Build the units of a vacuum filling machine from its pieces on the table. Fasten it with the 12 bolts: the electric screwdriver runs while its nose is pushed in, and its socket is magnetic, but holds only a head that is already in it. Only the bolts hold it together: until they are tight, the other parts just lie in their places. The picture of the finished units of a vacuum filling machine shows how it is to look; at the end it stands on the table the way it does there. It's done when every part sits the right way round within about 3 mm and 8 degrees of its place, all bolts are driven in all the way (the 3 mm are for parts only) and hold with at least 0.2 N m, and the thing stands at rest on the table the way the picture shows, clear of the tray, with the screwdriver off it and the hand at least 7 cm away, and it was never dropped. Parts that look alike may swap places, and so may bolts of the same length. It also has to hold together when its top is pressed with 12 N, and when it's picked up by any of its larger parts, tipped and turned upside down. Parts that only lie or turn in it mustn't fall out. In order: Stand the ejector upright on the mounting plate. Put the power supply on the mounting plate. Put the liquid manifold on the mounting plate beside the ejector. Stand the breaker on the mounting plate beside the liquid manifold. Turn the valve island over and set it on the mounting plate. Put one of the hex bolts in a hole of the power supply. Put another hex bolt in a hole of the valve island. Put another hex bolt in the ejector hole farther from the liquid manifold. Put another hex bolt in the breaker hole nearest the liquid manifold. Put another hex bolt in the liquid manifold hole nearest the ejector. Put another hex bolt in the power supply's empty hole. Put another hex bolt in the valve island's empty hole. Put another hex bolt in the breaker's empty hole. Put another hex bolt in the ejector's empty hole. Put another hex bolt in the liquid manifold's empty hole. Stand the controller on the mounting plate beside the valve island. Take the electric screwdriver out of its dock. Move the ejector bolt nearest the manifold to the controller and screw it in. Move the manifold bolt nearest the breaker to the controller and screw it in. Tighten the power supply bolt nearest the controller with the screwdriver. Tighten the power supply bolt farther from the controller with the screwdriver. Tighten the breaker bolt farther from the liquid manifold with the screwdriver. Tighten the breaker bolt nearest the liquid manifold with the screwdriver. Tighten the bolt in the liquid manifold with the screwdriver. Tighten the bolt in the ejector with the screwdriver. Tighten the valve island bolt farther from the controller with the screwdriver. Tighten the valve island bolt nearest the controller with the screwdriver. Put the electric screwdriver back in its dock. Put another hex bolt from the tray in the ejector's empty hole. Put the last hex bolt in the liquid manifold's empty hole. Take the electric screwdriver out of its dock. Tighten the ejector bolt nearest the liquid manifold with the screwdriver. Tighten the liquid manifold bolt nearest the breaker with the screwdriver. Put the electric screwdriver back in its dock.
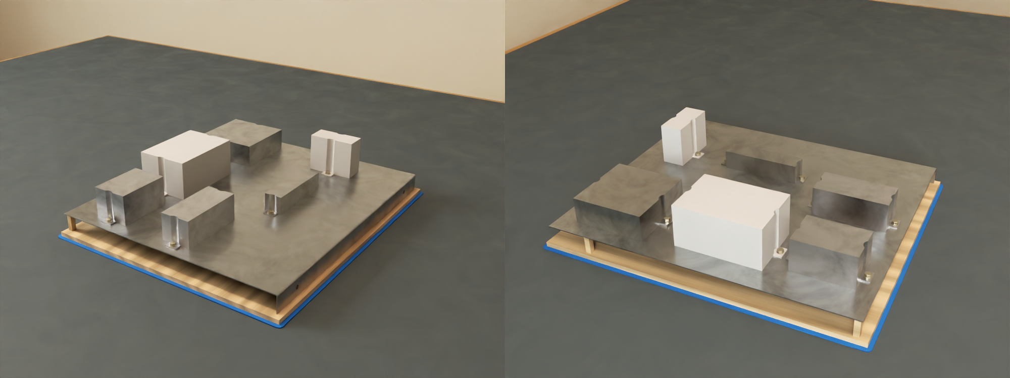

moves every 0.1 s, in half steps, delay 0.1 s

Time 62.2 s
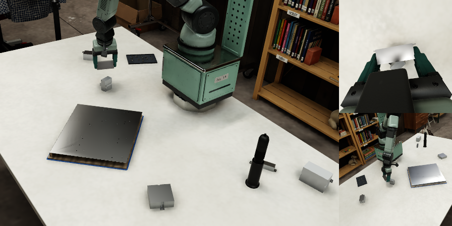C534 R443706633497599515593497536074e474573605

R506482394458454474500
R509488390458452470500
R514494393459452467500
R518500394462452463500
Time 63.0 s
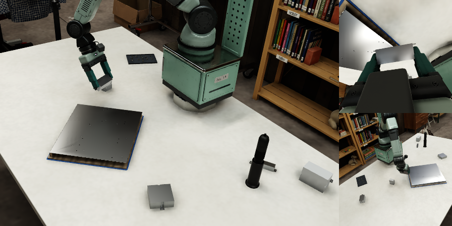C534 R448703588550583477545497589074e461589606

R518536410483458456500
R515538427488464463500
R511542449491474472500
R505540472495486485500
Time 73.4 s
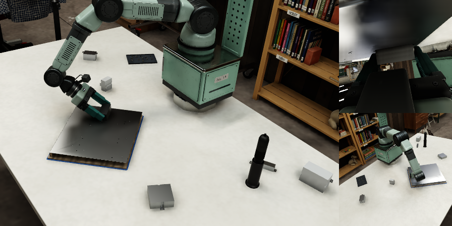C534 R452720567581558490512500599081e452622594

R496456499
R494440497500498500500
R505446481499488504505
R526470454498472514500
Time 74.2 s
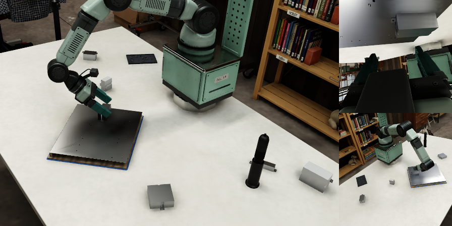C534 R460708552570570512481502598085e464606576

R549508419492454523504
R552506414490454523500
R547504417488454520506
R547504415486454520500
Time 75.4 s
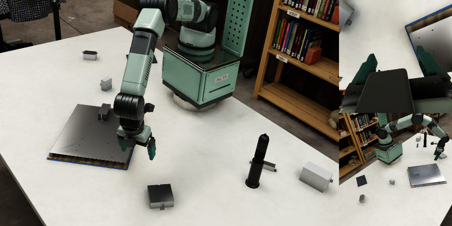C534 R492712494509597523405502530094e502605542

R553504408475454504500
R555504406475454502500
R547510415477460502500
R538524432482468501500
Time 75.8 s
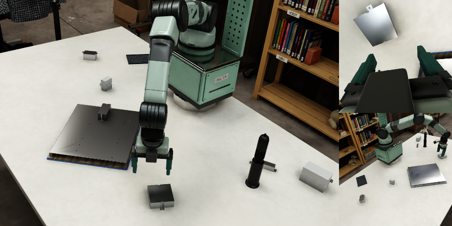C534 R503713474501600507400501495094e510611537

R523534459488480500500
R511536482494490501500
R503526494
hold
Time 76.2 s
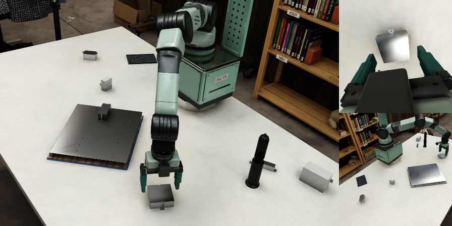C534 R507719466500600500402500482094e512617535

hold
hold
hold
R500502500
hold
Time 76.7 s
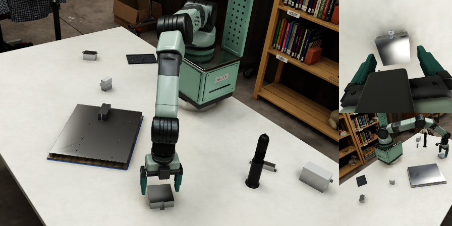C534 R507720466500600500402500482094e512617535

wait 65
R500500500500500500496
R502506502
R504516503500502500495
R504528503
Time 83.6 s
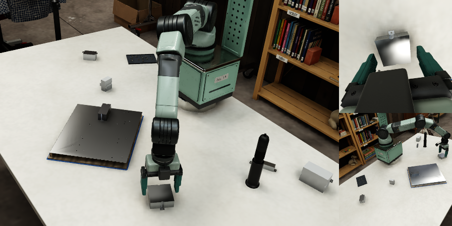C534 R508722466500600500402500483089e512618534

R504532503
R502530502
R500526500
R498516498
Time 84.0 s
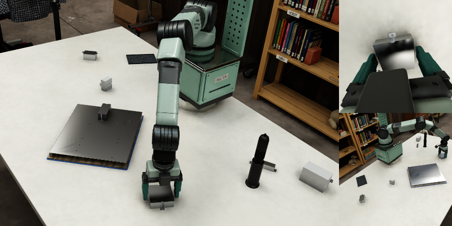C534 R508728467500600500401500483089e512623534

R500506500
hold
R500498500500500500460
R500500500500500500460
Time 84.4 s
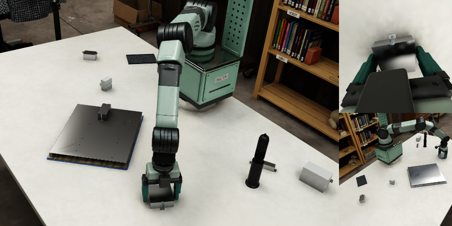C534 R508729467500600500401500483089e513624533

R500500500500500500460
R500500500500500500460
R500500500500500500490
R500500500500500500490
R500500500500500500490
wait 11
R500496500
R500484500
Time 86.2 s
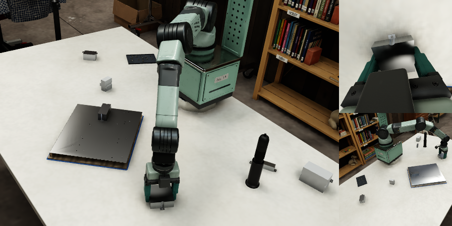C534 R508729467500600500401500483074e513624533

R498466502
R490452510500502500500
R477448525500506500500
R457462547500510500500
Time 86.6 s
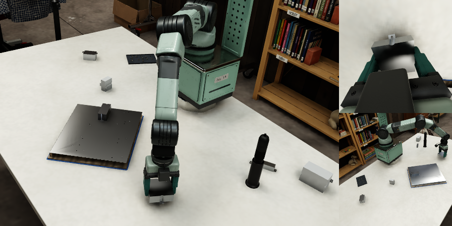C534 R506721469500600500401500485074e511614536

R442480567500512500500
R434488576500514500500
R436486574500512498500
R434488574500512500500
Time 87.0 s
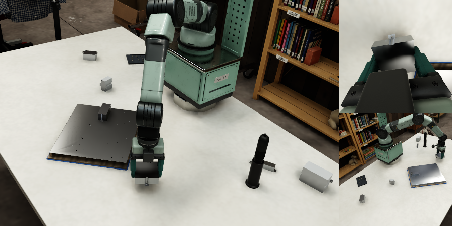C534 R493718485500600500400500494074e501602544

R434490576500514500500
R434488576500514500500
R432488576500512500500e453470547
R432488576500512500500
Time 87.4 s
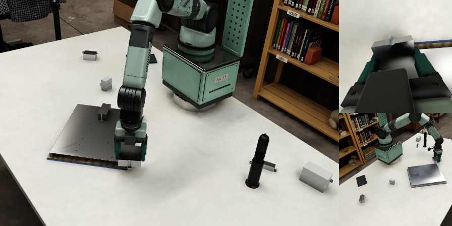C534 R478716501500600499400500504074e492595553

R439492573500512500500
R452504557502510500500
R465520541502508500500
R482526521
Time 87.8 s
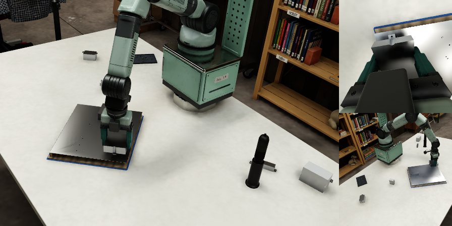C534 R468717514500600500401500512074e485593560

R492524509
R498514502
hold
hold
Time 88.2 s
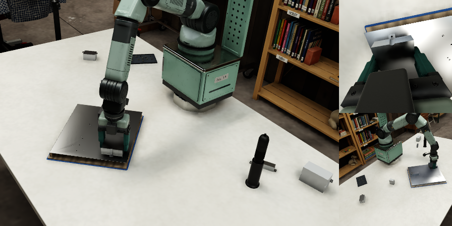C534 R467721515500600500401500512074e484595559

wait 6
R502502502
R504506503
R502506502
R500502500
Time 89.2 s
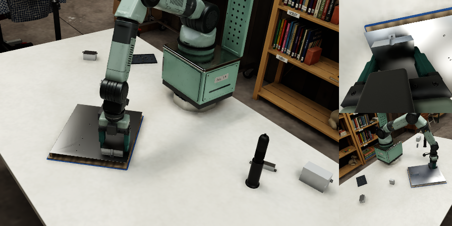C534 R467722516500600500401500512074e484596558

R500502500
R500502500
R500502500
R500502500
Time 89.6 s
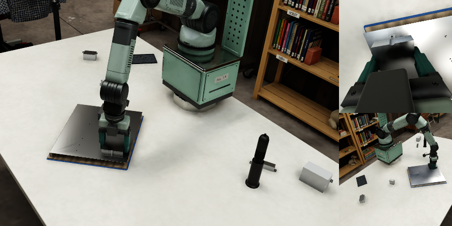C534 R467723516500600500401500512074e484596558

hold
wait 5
R500502500500500500514
R500504500500500500507
hold
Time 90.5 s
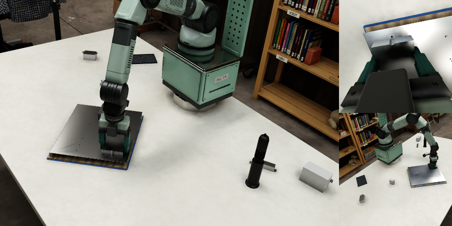C534 R467723516500600500401500512084e484597558

R500502500
hold
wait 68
R500492500
R500476500
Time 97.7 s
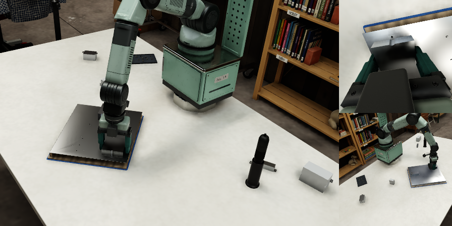C534 R467723516500600500401500512081e484596558

R502456500
R504440503
R521442508500496500505
R553460519500488500500
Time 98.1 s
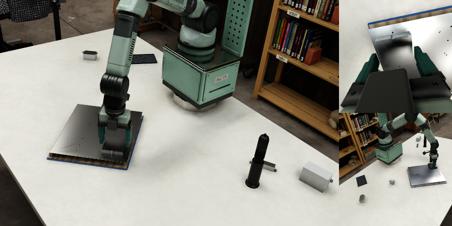C534 R468713516499600500401499512081e487587562

R580476528500482500503
R590484532500480498500
R596486533500478498500
R598488531502476500500
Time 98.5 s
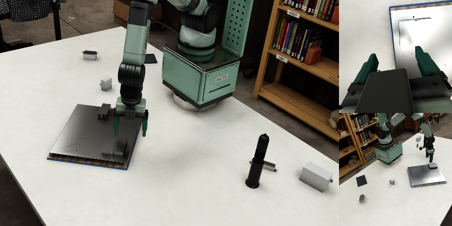C534 R485707522500600500400500498084e497578563

R600490530502474500503
R599492527500474500500
R599494523500472498505
R604496520500470498500
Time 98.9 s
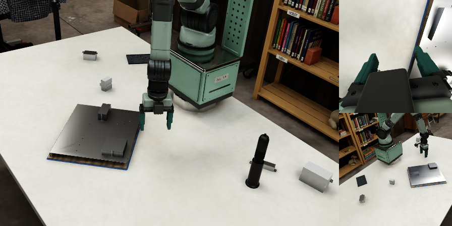C534 R507705528500600500402500479089e510572561

R603498514500468500500
R600498507500468500500
R605500504502468498504
R604502500502468500500
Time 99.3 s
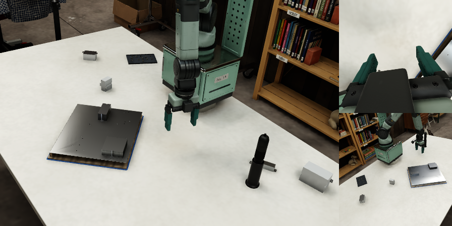C534 R529705530500600500410500456093e525570558

R603506493500466500500
R600508487500468498500
R598508483500470498500
R601510477500468500500
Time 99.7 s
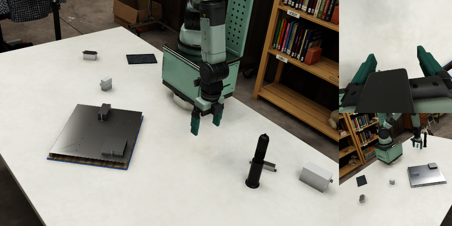C534 R552706528500600501424501436093e539572554

R598512474500470500500
R600514471500472500500
R599518468500474500500
R596520464498476500500
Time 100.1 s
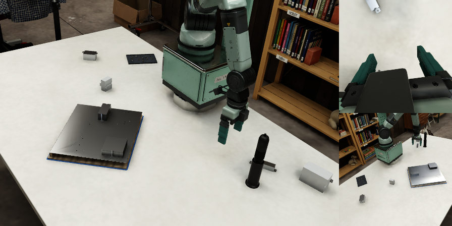C534 R573709522500600501440500420093e550579549

R594520461498478498500
R594520461500478498500
R583526466500480500500
R564536472498484500500
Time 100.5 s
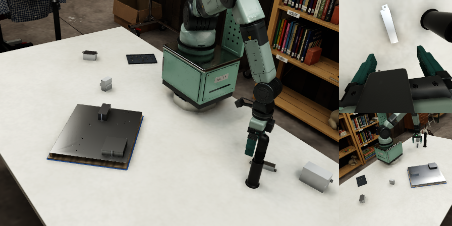C534 R593713514500600501454501411093e560589544

R540540482498490500500
R516536493
R504528499
hold
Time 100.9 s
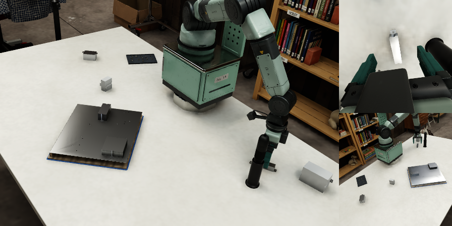C534 R600722511500600500460500409093e564597541

hold
hold
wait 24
R500502500500500500460
R496512501500500500460
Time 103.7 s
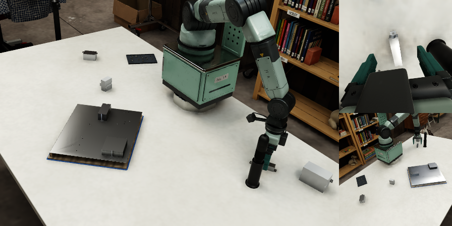C534 R600722511500600500459500409093e564597541

R492524501500502500460
R494530501500502500460
R498530502500502500467
R500522500
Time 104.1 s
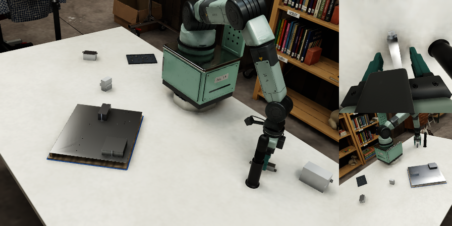C534 R599727511500600500458500409053e565601540

hold
hold
R500500500500500500464
hold
